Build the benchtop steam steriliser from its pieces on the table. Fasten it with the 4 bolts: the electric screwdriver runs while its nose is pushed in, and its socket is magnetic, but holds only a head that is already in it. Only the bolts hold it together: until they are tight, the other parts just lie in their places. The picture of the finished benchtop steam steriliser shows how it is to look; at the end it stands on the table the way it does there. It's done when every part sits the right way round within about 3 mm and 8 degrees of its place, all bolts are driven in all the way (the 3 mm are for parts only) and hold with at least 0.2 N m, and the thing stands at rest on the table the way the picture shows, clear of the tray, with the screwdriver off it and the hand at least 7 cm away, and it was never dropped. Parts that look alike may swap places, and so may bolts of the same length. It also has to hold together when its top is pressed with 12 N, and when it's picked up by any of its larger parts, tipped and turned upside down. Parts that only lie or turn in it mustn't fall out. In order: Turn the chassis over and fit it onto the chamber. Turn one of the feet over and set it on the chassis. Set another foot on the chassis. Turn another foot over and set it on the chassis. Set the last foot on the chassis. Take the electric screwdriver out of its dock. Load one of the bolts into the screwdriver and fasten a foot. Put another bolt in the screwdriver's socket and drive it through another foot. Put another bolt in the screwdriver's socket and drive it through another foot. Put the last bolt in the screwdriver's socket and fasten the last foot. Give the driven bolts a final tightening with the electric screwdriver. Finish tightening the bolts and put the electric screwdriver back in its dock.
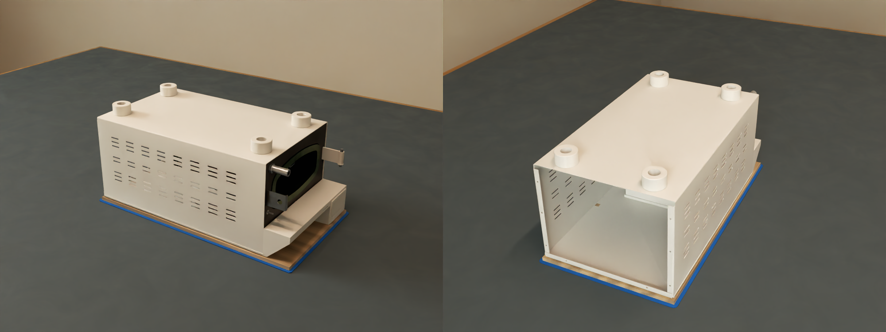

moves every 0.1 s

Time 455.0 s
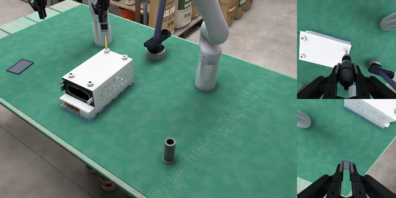C541 R382639545501600500488500401014e406537614 L448637531499600499530501595029e519545498

hold
hold
hold
hold
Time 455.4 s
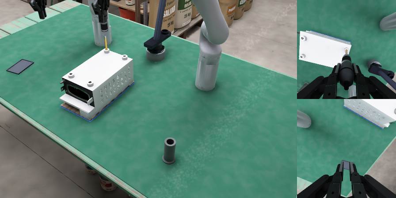C541 R382639545501600500488500401014e406537614 L448637531499600499530501595029e519545498

hold
hold
hold
hold
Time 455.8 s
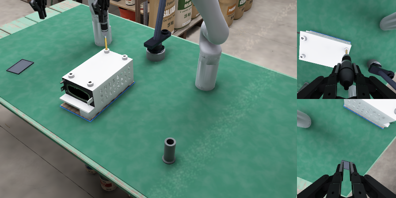C541 R382639545501600500488500401014e406537614 L448637531499600499530501595029e519545498

hold
hold
hold
hold
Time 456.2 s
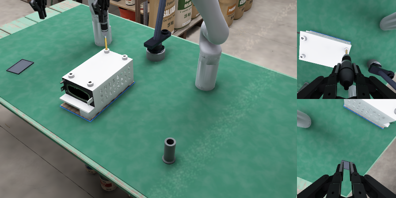C541 R382639545501600500488500401014e406537614 L448637531499600499530501595029e519545498

hold
hold
hold
hold
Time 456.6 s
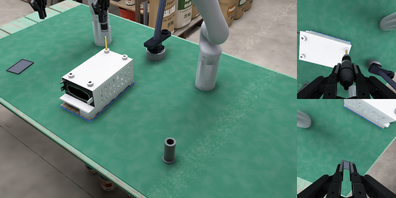C541 R382639545501600500488500401014e406537614 L448637531499600499530501595029e519545498

hold
hold
hold
hold
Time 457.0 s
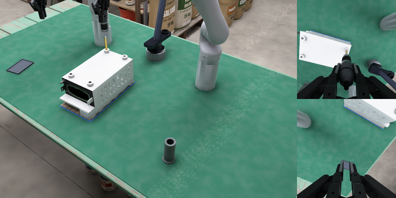C541 R382639545501600500488500401014e406537614 L448637531499600499530501595029e519545498

hold
hold
hold
hold
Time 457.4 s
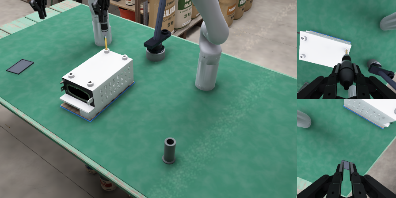C541 R382639545501600500488500401014e406537614 L448637531499600499530501595029e519545498

hold
L500503500
L500504500
L500505500
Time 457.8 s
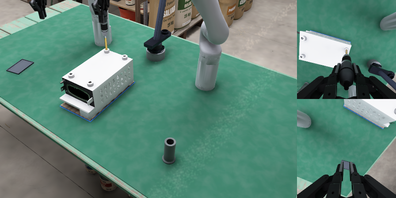C541 R382639545501600500488500401014e406537614 L448637531499600499530501595029e518545498

L500505499
L500505499
L500505499
hold
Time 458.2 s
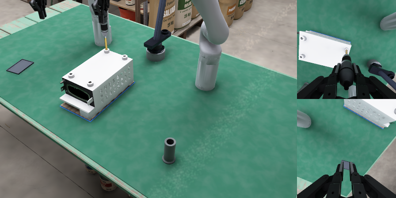C541 R382639545501600500488500401014e406537614 L448637531499600499530501595029e518545498

L500505499
hold
L500505500
hold
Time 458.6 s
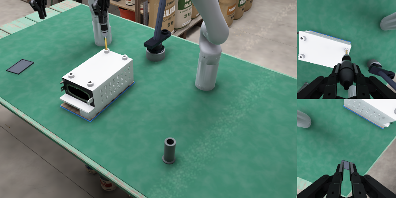C541 R382639545501600500488500401014e406537614 L448637531499600499530501595029e518545498

hold
hold
hold
hold
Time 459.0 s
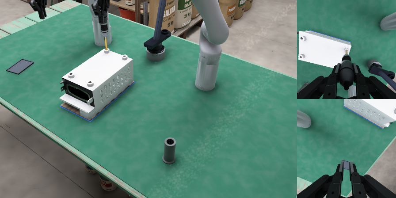C541 R382639545501600500488500401014e406537614 L448638531499600499530501595029e518545498

L501505499e502498506
hold
hold
hold
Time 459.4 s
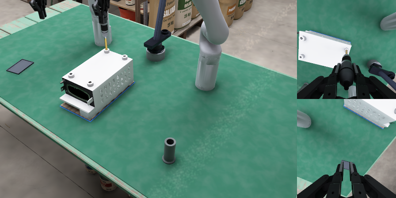C541 R382639545501600500488500401014e406537614 L448638531499600499530501596029e519544500

L500505499
hold
hold
hold
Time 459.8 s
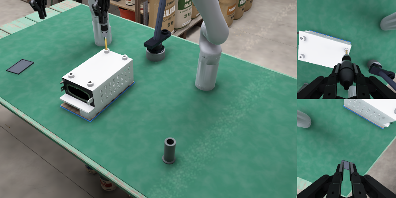C541 R382639545501600500488500401014e406537614 L448638531499600499530501595029e519544500

L500505500
hold
hold
L500505499
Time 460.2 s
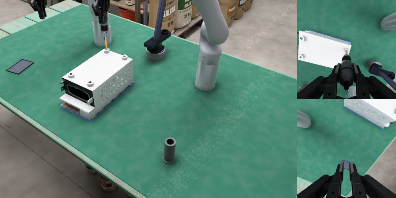C541 R382639545501600500488500401014e406537614 L448638531499600499530501596029e519544500

hold
hold
hold
L500505499
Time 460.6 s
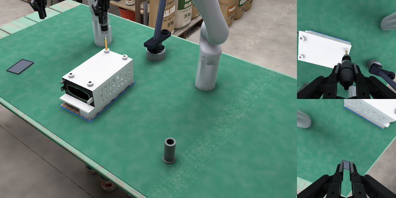C541 R382639545501600500488500401014e406537614 L448638531499600499530501595029e519545500

hold
hold
L500505500
hold
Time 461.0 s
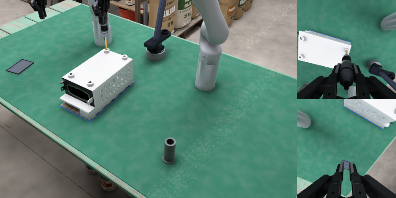C541 R382639545501600500488500401014e406537614 L448638531499600499530501596029e519545500

hold
L500505499
hold
hold
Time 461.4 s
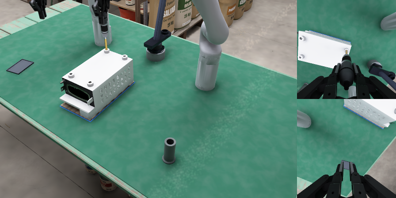C541 R382639545501600500488500401014e406537614 L448638531499600499530501595029e519545500

hold
L500505499
hold
hold
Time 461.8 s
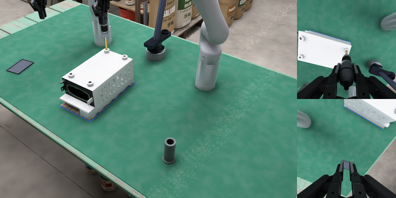C541 R382639545501600500488500401014e406537614 L448639531499600499530501595029e519545500

hold
L500505500
hold
hold
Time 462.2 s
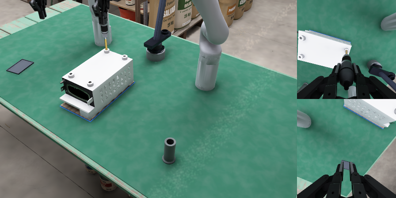C541 R382639545501600500488500401014e406537614 L448639531499600499529501596029e519545500

L500505499
hold
hold
hold
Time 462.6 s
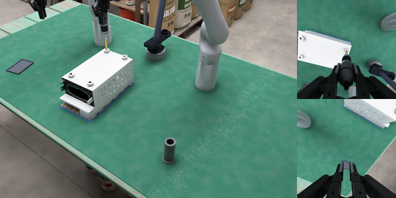C541 R382639545501600500488500401014e406537614 L448639531499600499530501596029e519545500

hold
hold
hold
hold
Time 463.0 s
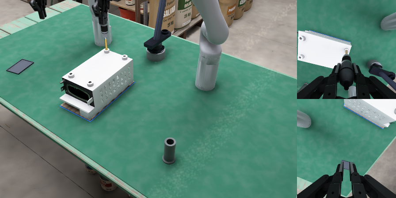C541 R382639545501600500488500401014e406537614 L448639531499600499530501595029e519545500

hold
hold
hold
hold
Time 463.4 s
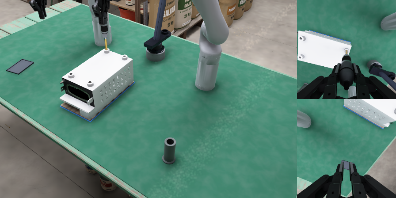C541 R382639545501600500488500401014e406537614 L448639531499600499530501595029e519545500

hold
hold
hold
hold
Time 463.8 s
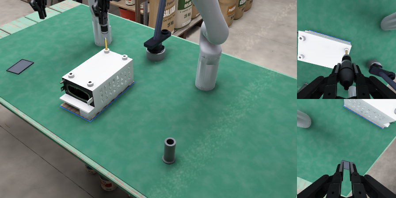C541 R382639545501600500488500401014e406537614 L448639531499600499530501595029e519545500

hold
hold
hold
hold
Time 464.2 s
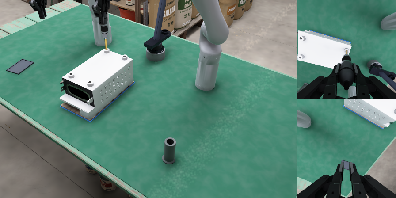C541 R382639545501600500488500401014e406537614 L448639531499600499530501595029e519545500

hold
hold
hold
hold
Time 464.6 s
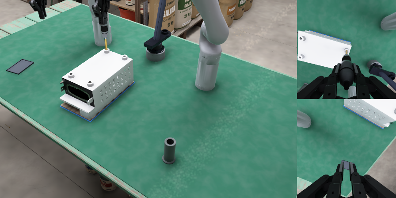C541 R382639545501600500488500401014e406537614 L448639531499600499530501595029e519545500

hold
hold
hold
hold
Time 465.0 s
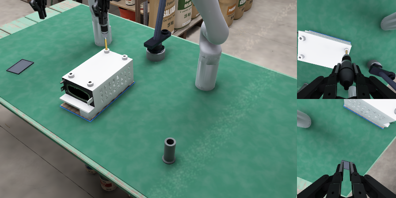C541 R382639545501600500488500401014e406537614 L448639531499600499530501595029e519545500

hold
hold
hold
hold
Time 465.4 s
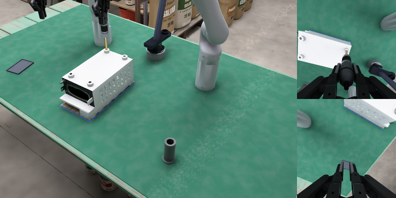C541 R382639545501600500488500401014e406537614 L448639531499600499530501595029e519545500

hold
hold
hold
hold
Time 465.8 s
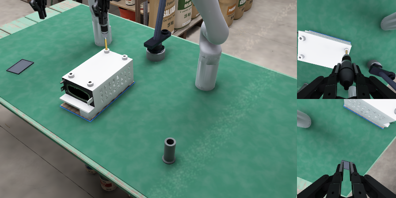C541 R382639545501600500488500401014e406537614 L448639531499600499530501595029e519545500

hold
hold
hold
hold
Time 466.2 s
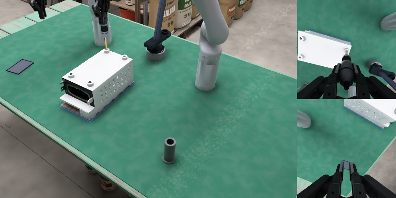C541 R382639545501600500488500401014e406537614 L448639531499600499530501595029e519545500

hold
hold
hold
L500504499
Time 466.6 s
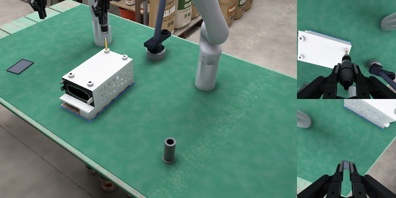C541 R382639545501600500488500401014e406537614 L448639531499600499530501595029e519545500

L500501499
L500496499
L500489499
L502480498
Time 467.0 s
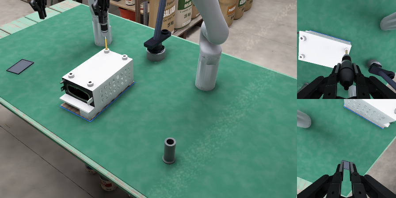C541 R382639545501600500488500401014e406537614 L448636530499600499530501595029e519544500

L505466496
L510463494
L516465489
L523473485
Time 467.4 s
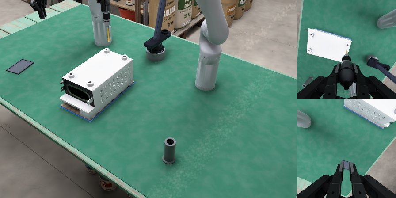C541 R382639545501600500488500401014e406537614 L453622527499600499530501595029e526542500

L531486481
L535502480
L531517482
L523526486
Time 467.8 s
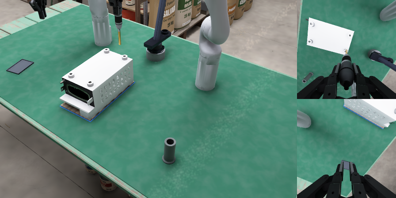C541 R382639545501600500488500401014e406537614 L466625519499600499530501595029e541537501

L515526490
L509521494
L504514498
L501510499
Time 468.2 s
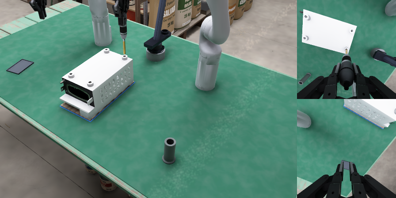C541 R382639545501600500488500401014e406537614 L469633517499600499530501596029e545536501

L500509500
L500511499
L500509500
L500507500
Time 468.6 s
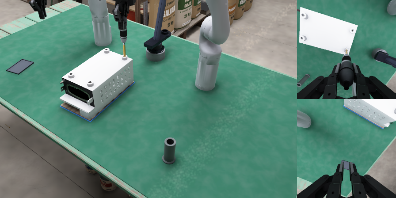C541 R382639545501600500488500401014e406537614 L469637517499600499530501596029e544536501

L500504501
L500502500
L500504500
L500504500
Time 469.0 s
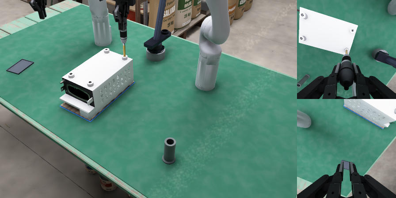C541 R382639545501600500488500401014e406537614 L469638517499600499530502595029e543536501

L500506500
L500507500
hold
L500505500
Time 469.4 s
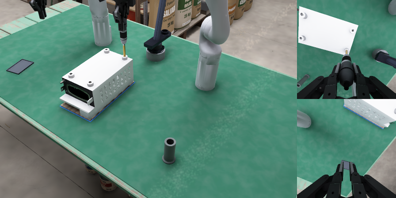C541 R382639545501600500488500401014e406537614 L469639517499600499529502596029e543537501

hold
hold
hold
hold
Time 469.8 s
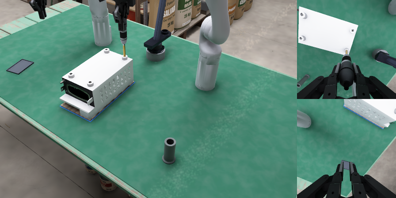C541 R382639545501600500488500401014e406537614 L469639517499600499530502596029e543537501

hold
hold
hold
hold
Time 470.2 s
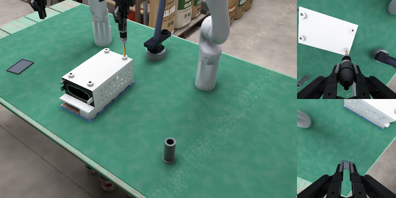C541 R382639545501600500488500401014e406537614 L469639517499600499530502596029e543537501

hold
hold
hold
hold
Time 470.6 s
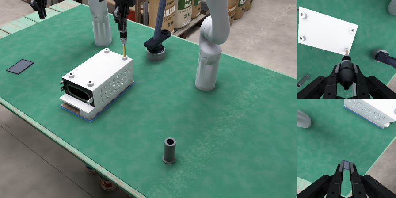C541 R382639545501600500488500401014e406537614 L469639517499600499530502596029e543537501

hold
hold
hold
hold
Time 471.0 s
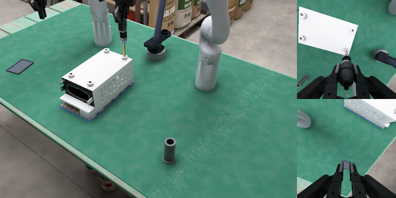C541 R382639545501600500488500401014e406537614 L469639517499600499530502596029e543537501

hold
hold
hold
hold
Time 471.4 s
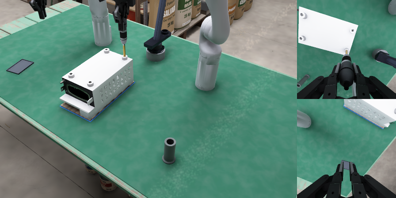C541 R382639545501600500488500401014e406537614 L469639517499600499530502596029e543537501

hold
hold
hold
hold
